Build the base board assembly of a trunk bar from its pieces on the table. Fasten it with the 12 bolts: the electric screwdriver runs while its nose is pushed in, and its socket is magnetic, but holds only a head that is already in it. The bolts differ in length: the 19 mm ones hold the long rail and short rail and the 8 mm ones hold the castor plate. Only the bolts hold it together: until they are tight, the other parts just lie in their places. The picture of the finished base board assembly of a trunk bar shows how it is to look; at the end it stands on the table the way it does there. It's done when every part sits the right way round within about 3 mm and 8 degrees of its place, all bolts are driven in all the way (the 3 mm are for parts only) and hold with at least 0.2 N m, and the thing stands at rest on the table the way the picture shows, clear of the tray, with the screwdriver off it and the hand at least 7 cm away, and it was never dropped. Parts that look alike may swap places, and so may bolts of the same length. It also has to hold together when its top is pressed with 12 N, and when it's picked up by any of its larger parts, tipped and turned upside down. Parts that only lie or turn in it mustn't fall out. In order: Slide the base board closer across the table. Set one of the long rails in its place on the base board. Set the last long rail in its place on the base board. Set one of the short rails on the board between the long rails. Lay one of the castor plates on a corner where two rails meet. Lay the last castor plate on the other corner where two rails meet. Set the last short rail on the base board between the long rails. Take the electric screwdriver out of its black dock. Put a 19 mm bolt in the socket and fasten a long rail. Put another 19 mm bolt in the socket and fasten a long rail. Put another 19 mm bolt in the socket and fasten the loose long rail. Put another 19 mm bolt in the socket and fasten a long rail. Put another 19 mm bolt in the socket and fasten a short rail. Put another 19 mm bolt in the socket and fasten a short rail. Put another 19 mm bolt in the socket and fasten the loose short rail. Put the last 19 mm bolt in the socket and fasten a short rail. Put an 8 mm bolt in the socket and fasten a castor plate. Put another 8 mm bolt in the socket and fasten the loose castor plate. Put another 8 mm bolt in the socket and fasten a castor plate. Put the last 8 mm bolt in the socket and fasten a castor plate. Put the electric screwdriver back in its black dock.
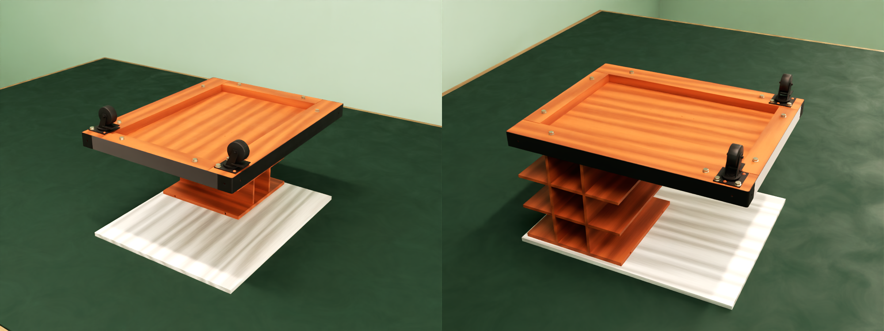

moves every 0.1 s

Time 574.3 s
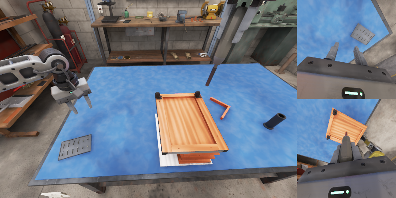C546 R553528334499600500563501423030e599496283 L431599332500600500416500446047e385540277 E500545

L471540484500509500500
L471540486500509500500
L470539487500509500500
L469537487500509500496
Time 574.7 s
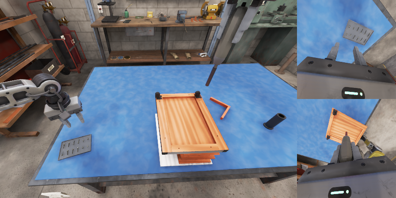C546 R553528334499600500563501423030e599496283 L418617326500600499409500458044e380543268 E500545

L472532488501508500500
L477528489500506500500
L483520492500505500500
L488514494500504500500
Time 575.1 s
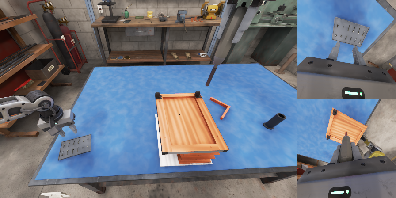C546 R553528334500600500563501423030e599496283 L408629321500600500405500468040e378545263 E500545

L494507496
hold
L500500500
hold
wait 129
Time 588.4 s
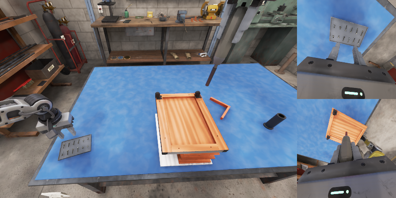C546 R553528334500600500563500423030e599496283 L407630321500600500405500469040e377545262 E500545

L499501500500500500494
L499507500500501500500
L498514500500502500492
L497519500500503500500
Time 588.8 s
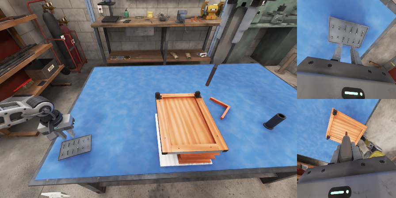C546 R553528334500600500563501423030e599496283 L406633321500600500404500471027e378546263 E500545

L497520501500504500492
L496521502501504500500
L496520503501504500494
L497518502500503500500e504505508
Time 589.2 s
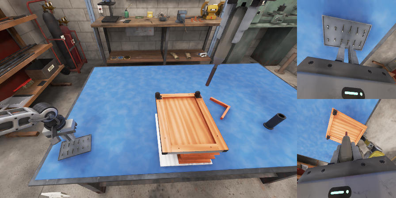C546 R553528334500600500563501423030e599496283 L405643322500600500403500477013e380550265 E500545

L497516502500503500500
L498512503
L499510501
L500509501
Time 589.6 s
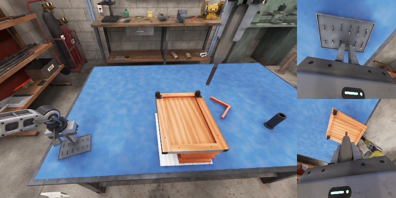C546 R553527334500600500563501423030e599496283 L404647322500600500402500479013e381551267 E500545

R500499500 L500508500
L500507499
L499506500
L500504500
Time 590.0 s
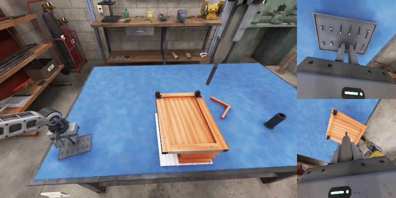C546 R553527334500600500563501423030e599496283 L404650322500600500402500479013e382552268 E500545

hold
hold
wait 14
L500502500500500500488
hold
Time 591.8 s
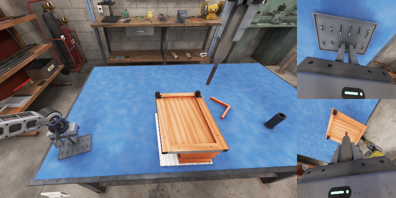C546 R553527334500600500563501423030e599496283 L404650322500600500402500479002e382552268 E500545

hold
hold
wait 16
R499499500 L500501500
R493501499500498500500 L500496500500500499500
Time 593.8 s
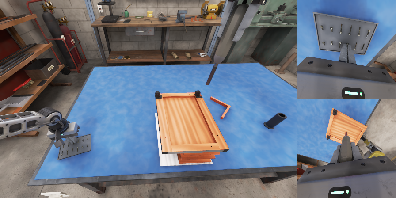C546 R553527334500600500563501423030e599496283 L404650322500600500402500479002e382552268 E500545

R484504497500496500500 L501488500
R472509493500492500500 L509479501500496495500
R462514490500489500500 L520474501499491491500
R457517489500487500500 L535479500498485484500
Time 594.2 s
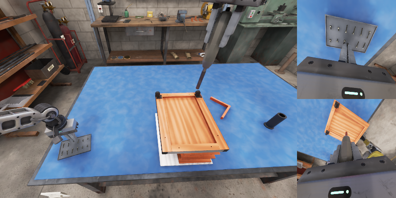C546 R542531331500600500571500430030e595496286 L408642323507600500404507473002e380550266 E500545

R455518491500487500500 L548487499496480478500
R455518491500487500500e477499514 L555494498494477474500
R455518489500487500500 L556495500492477473500
R456516488501486500500 L555495501490478473500
